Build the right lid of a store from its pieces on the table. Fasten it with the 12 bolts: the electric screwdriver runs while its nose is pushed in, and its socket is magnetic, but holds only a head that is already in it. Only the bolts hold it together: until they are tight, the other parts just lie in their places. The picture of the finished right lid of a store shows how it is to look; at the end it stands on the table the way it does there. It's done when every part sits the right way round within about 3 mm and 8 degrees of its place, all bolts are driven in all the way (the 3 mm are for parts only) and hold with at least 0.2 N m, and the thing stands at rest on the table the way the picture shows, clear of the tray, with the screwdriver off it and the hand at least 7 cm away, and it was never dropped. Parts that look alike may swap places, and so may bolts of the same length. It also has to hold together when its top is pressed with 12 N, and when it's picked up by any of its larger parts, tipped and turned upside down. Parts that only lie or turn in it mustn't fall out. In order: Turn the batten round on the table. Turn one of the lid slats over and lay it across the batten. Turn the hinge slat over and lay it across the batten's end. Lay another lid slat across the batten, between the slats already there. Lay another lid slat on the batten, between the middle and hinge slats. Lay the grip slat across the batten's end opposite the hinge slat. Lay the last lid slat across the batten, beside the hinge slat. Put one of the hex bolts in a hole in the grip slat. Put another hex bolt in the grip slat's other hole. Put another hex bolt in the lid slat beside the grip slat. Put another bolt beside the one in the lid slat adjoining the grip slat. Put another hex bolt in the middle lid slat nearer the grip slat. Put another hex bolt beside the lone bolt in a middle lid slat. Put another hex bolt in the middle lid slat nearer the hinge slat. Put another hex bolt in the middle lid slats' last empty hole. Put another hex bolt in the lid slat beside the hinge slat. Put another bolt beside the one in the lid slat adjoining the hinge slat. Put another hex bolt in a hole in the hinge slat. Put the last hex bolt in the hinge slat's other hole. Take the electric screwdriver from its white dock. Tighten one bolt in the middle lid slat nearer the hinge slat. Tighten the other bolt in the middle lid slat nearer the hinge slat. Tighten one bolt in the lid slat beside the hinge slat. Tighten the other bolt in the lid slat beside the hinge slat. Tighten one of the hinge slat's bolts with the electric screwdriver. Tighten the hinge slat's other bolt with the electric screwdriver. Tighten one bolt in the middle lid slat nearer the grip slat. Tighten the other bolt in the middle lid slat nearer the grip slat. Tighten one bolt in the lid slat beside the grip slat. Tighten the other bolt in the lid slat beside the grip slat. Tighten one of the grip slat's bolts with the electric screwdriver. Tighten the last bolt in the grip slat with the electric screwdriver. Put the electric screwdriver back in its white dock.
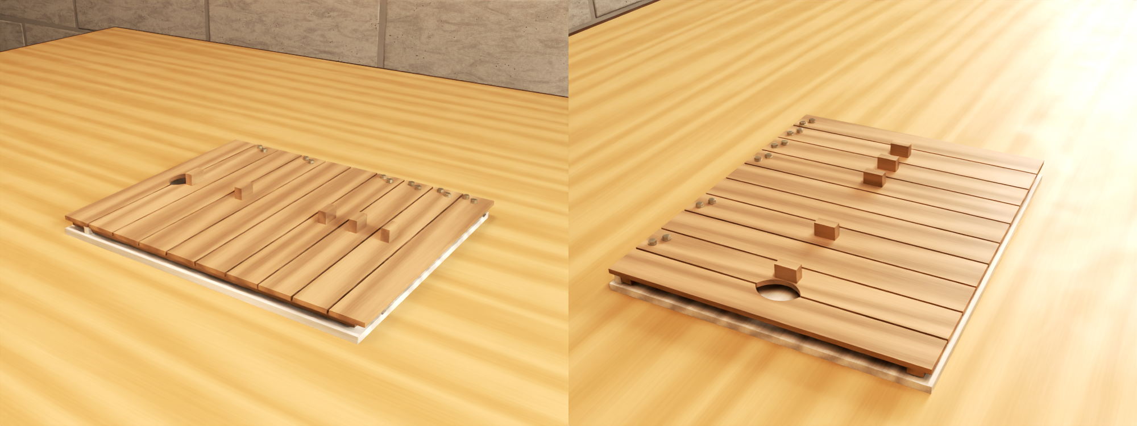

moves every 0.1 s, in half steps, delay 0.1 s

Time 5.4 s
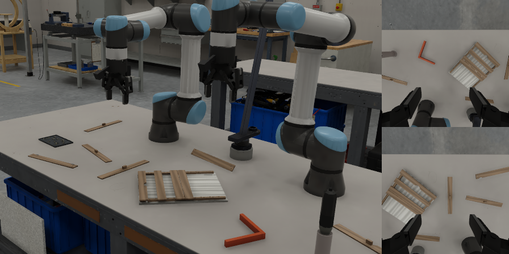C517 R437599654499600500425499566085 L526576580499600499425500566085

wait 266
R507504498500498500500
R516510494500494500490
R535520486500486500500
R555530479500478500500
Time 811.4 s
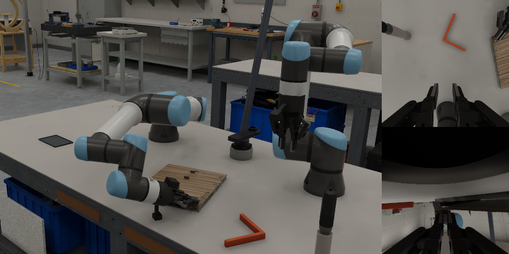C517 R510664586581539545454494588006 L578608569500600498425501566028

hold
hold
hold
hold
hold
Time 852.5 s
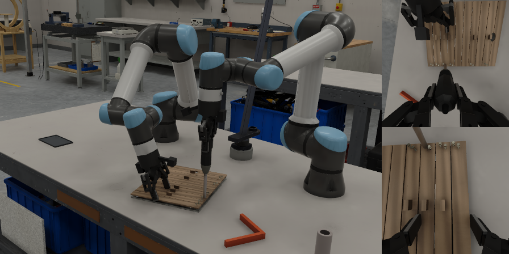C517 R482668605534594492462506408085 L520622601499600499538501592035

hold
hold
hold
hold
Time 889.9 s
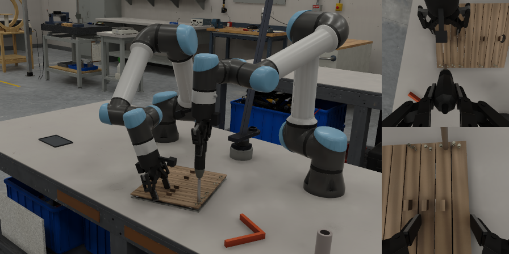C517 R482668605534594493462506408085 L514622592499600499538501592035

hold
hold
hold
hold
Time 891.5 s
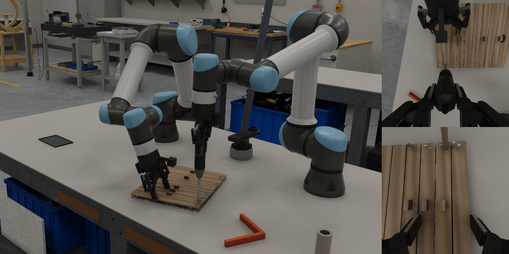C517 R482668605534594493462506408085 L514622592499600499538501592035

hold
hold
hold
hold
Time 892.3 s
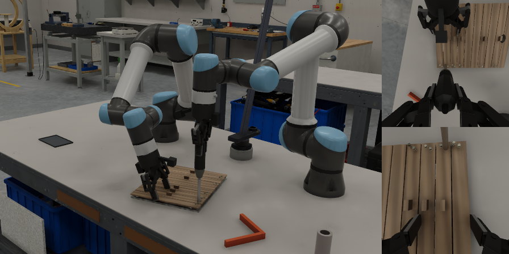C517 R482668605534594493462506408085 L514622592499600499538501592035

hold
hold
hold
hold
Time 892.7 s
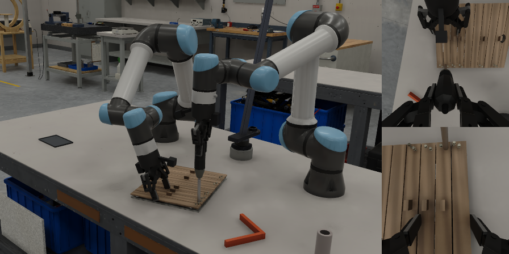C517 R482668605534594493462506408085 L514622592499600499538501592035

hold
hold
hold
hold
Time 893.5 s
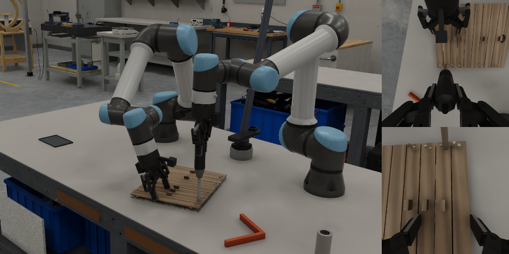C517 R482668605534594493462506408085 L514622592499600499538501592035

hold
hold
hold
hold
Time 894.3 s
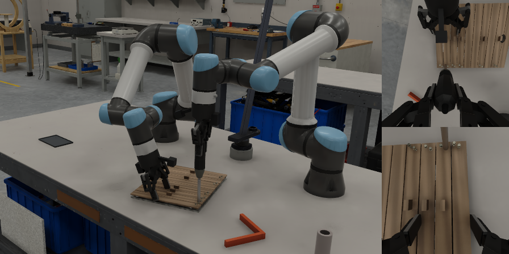C517 R482668605534594493462506408085 L514622592499600499538501592035

hold
hold
hold
hold
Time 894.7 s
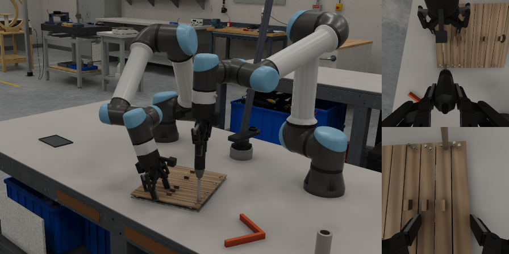C517 R482668605534594493462506408085 L514622592499600499538501592035

hold
hold
hold
hold
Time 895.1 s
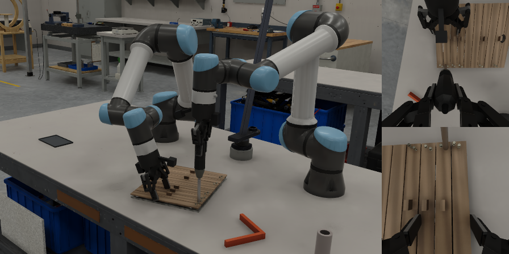C517 R482668605534594493462506408085 L514622592499600499538501592035

hold
hold
hold
hold
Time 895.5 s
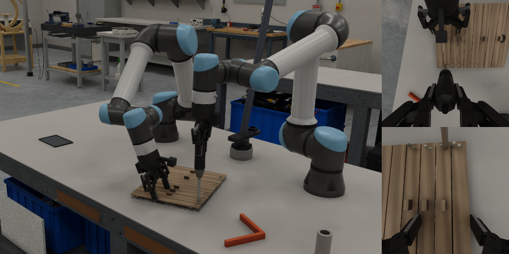C517 R482668605534594493462506408085 L514622592499600499538501592035

hold
hold
L500510500
L500504500
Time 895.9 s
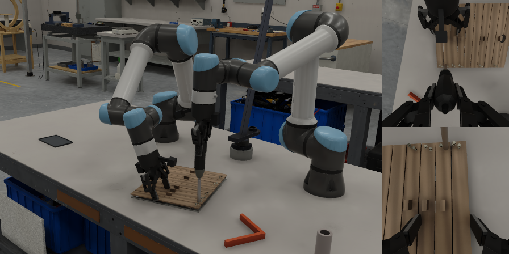C517 R482668605534594493462506408085 L514622592499600499538501592035

L500496500
L500484500
L500478500
L500474492
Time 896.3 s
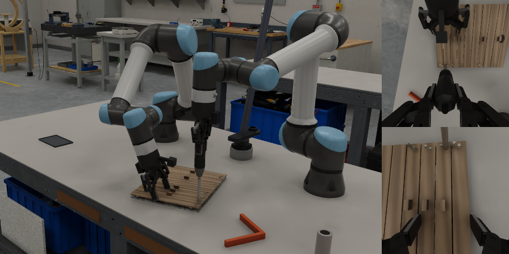C517 R482668605534594493462506408085 L514620592499600499538501592035

L499480481
L499490479
L498498483
L500502492
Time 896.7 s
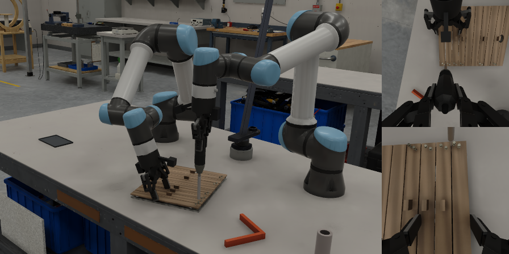C517 R482668605534594493462506408085 L514617589499600499538501592035

L501504496
hold
hold
hold
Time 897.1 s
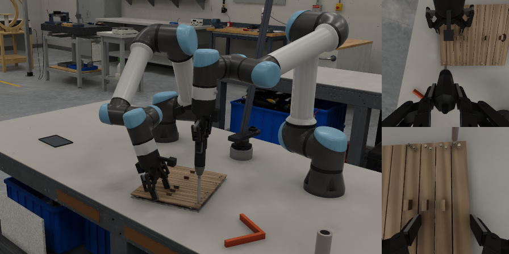C517 R482668605534594493462506408085 L514618588499600499538501592035

hold
hold
hold
hold
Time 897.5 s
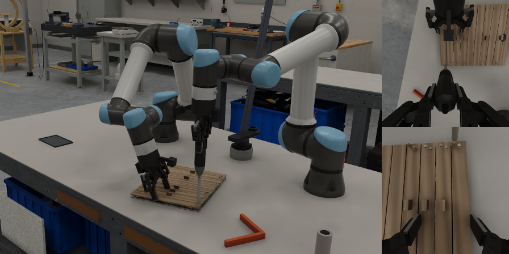C517 R482668605534594493462506408085 L514618588499600499538501592035

hold
hold
hold
hold
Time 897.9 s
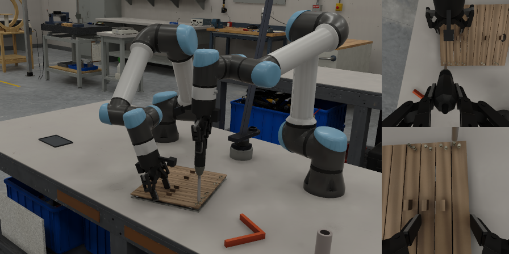C517 R482668605534594493462506408085 L514618588499600499538501592035

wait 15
L500500500
L500502500
L500504500
L500504500
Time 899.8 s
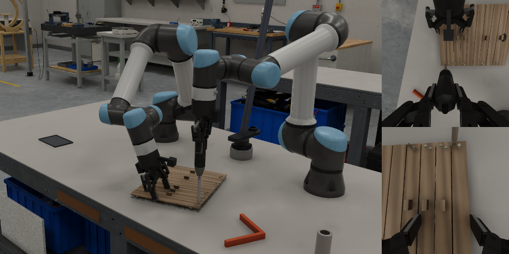C517 R482668605534594493462506408085 L514618588499600499538501592035

L500504500
hold
L498500499
L497500497
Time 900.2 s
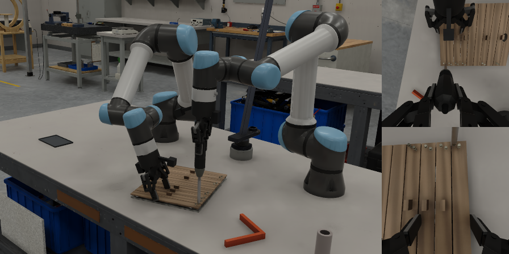C517 R482668605534594493462506408085 L514619588499600499538501592035

L501500498
L504500499
L503498503
L499498504
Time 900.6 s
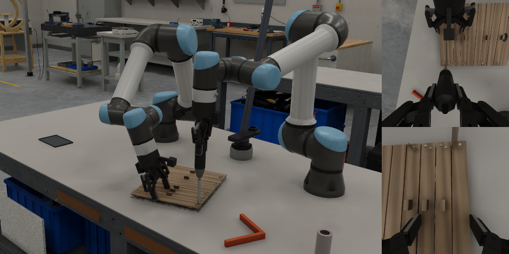C517 R482668605534594493462506408085 L514619588499600499538501592035

L495498503
L494498500
L497498497
L501500496
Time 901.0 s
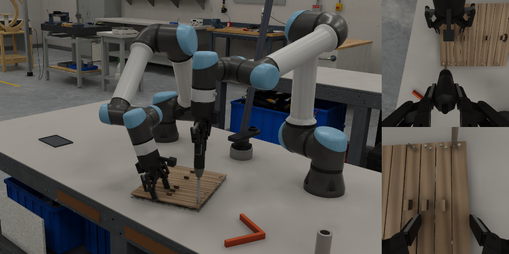C517 R482668605534594493462506408085 L514619588499600499538501592035

L504500499
L504500501
L501500502
L498500501
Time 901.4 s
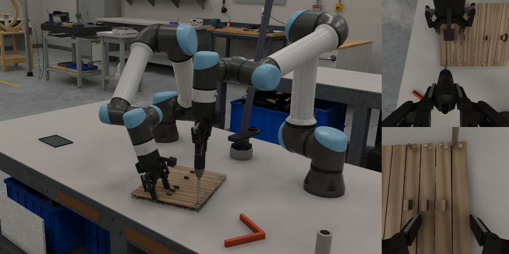C517 R482668605534594493462506408085 L514620588498600499538501592035

hold
L500500500
L501502498
L501506498
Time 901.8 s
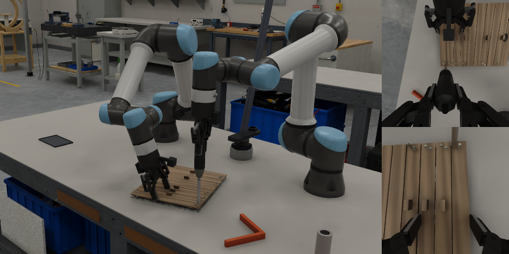C517 R482668605534594493462506408085 L514620588499600499538501592035

L500508500
hold
L500506500
L500508500
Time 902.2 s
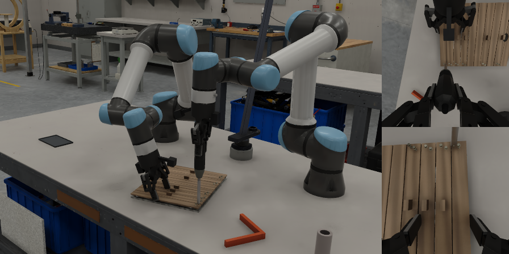C517 R482668605534594493462506408085 L514620588499600499538501592035

hold
hold
hold
L500508500
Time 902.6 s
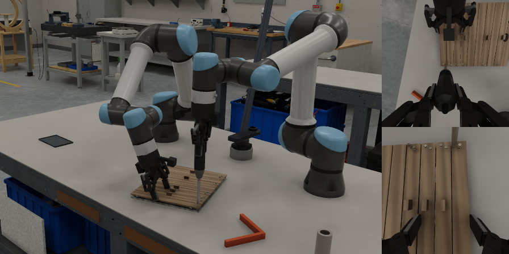C517 R482668605534594493462506408085 L514620588499600499538501592035

hold
hold
hold
L500508500
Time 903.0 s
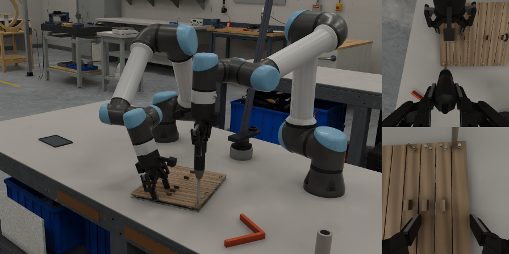C517 R482668605534594493462506408085 L514621588499600499538501592035

hold
L500508500
hold
L500508500
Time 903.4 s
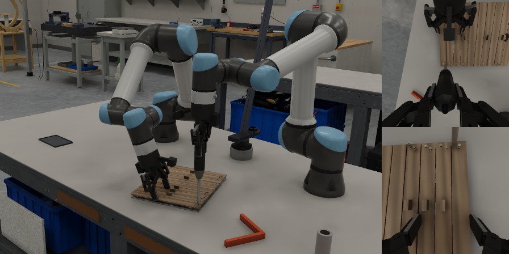C517 R482668605534594493462506408085 L514621588499600499538501592035

L502508501
hold
L500508500
L500510500
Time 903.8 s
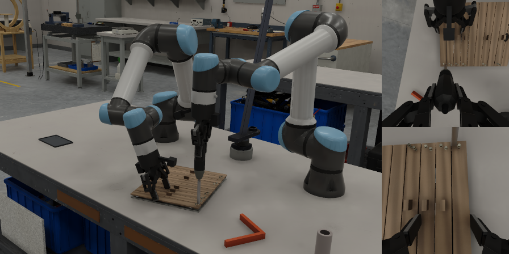C517 R482668605534594493462506408085 L514621588499600500538501592035

hold
hold
hold
hold
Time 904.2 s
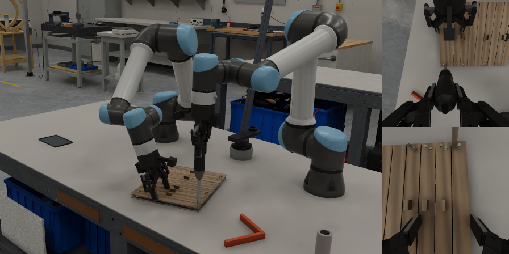C517 R482668605534594493462506408085 L514621588499600500538501592035

L502510501
hold
L500510500
hold
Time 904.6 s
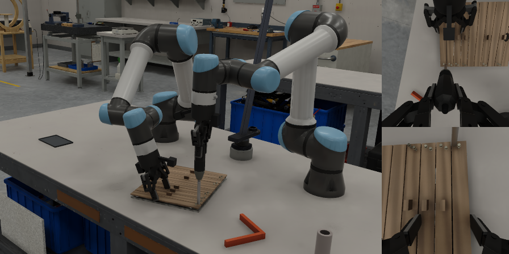C517 R482668605534594493462506408085 L514622588499600499538501592035

hold
L501510502
hold
L500510500
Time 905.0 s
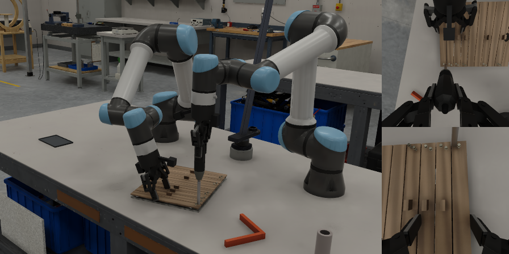C517 R482668605534594493462506408085 L514622588499600499538501592035

L500510500
hold
hold
hold
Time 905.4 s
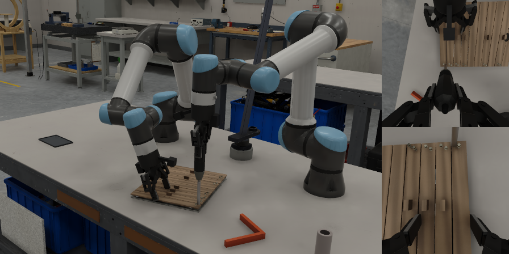C517 R482668605534594493462506408085 L514622588499600499538501592035

L502510501
hold
hold
L500512500
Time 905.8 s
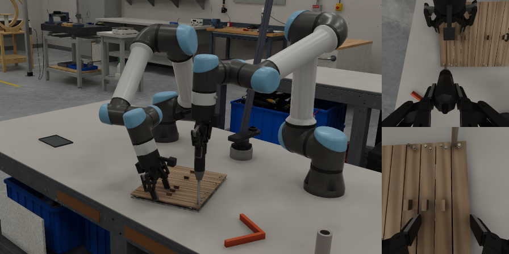C517 R482668605534594493462506408085 L514622588499600499538501592035

hold
hold
hold
hold
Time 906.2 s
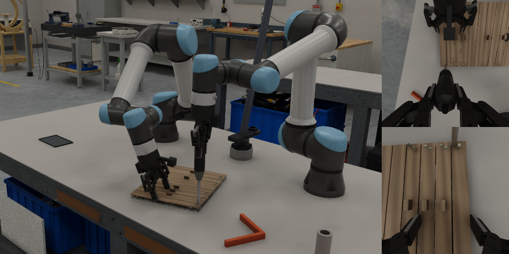C517 R482668605534594492462506408085 L514622588499600500538501592035

hold
hold
hold
hold
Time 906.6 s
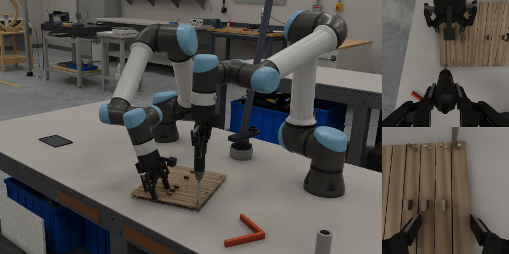C517 R482668605534594492462506408085 L514622588499600500538501592035

hold
hold
L499504502
L499496502
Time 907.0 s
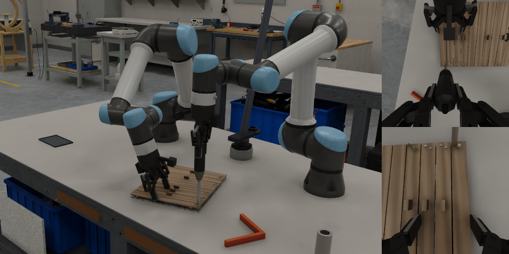C517 R482668605534594493462506408085 L514622588499600499538501592035

L502488501
L500482500
L495474497
L491476494
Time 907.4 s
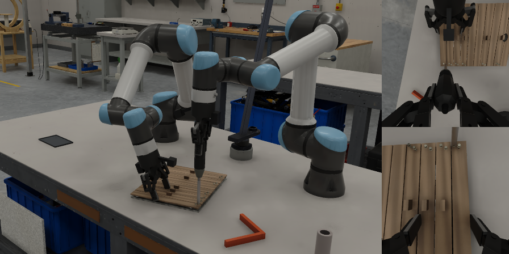C517 R482668605534594493462506408085 L513618588499600499538501592035

L490488491
L490500491
L493504494
hold
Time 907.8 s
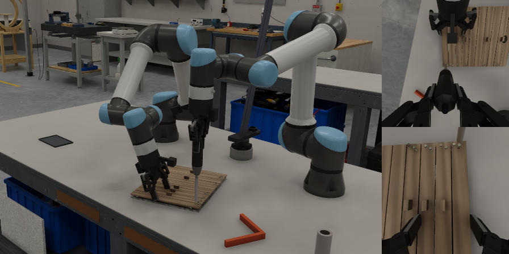C517 R482668605534594493462506408085 L512617586499600499538501592035

L500500500
hold
hold
hold
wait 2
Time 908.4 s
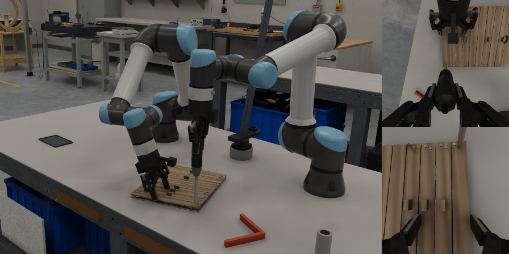C517 R482668605534594493462506408085 L512618586499600499538501592035

hold
hold
hold
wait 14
L500502500
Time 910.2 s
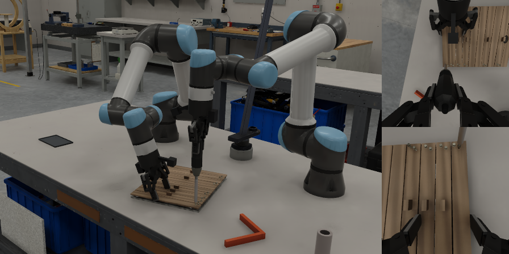C517 R482668605534594493462506408085 L512618586499600499538501592035

L500506500
L502506501
L500502500
hold
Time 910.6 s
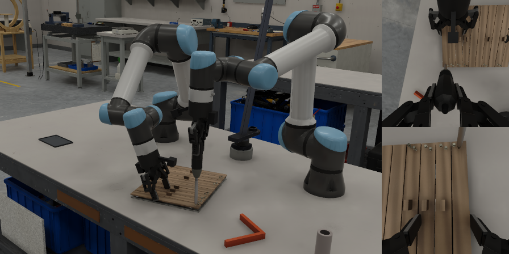C517 R482668605534594493462506408085 L512619586499600499538501592035

L499500498
L501500498
L502500499
L501500502
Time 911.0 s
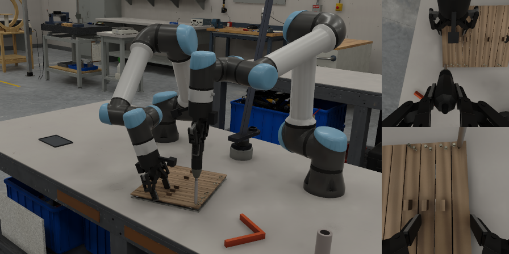C517 R482668605534594493462506408085 L512619586498600500538501592035

hold
L498500501
hold
hold
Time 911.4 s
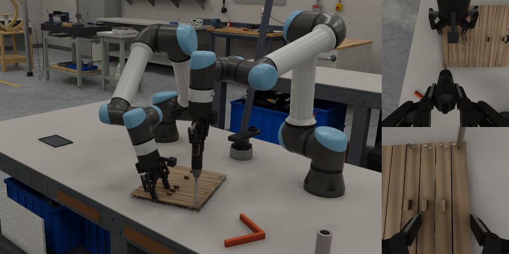C517 R482668605534594493462506408085 L512619586499600499538501592035

hold
L501502498
L501504498
L500508500
L500510500
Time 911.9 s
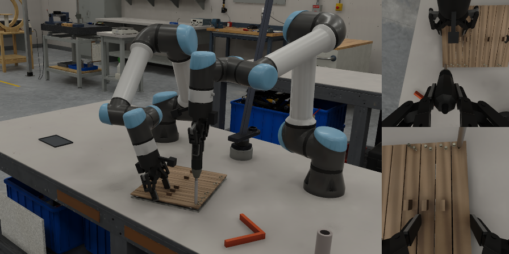C517 R482668605534594493462506408085 L512620586499600499538501592035

hold
L500508500
L500508500
hold
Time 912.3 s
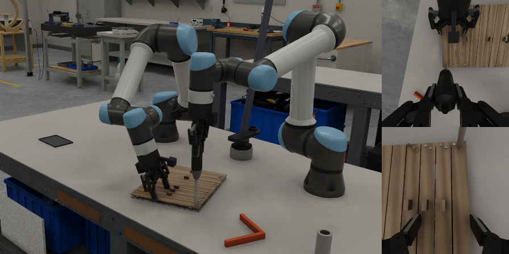C517 R482668605534594493462506408085 L512620586499600499538501592035

L500506500
hold
L500508500
hold
